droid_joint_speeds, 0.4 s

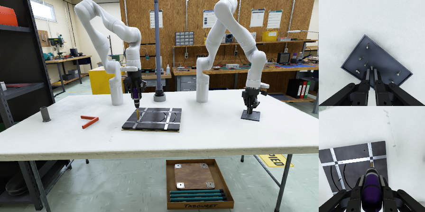R joints -6 38 -57 98 35 63 102, 442 -115 175, 0 0 -100, -27 -96 0, 31. L joints -7 42 43 121 -49 37 -15, 363 553 33, 0 0 -100, 99 17 0, 7. Camera 1373 41 430, -94 -3 -33, -2 100 -4

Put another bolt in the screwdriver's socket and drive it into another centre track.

[0.01, 0.02, 0.02, 0.02, 0.02, -0.03, -0.01, 0.75, -0.02, 0.02, -0.03, 0.01, -0.04, -0.03, 0.02, 0.90]
